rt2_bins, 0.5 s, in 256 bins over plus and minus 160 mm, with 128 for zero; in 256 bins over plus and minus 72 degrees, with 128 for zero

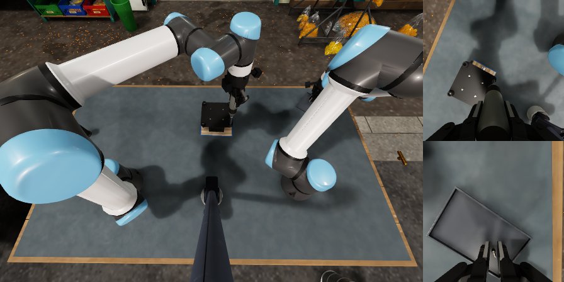R 586 -620 29, 0 0 -100, 99 -12 0, 12. L 337 -88 312, 0 -2 -100, -88 -47 1, 36. Camera -99 1 842, 43 0 -90, 1 -100 0

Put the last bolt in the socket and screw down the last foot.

0 128 127 134 128 128 129 222 128 128 128 128 128 128 176
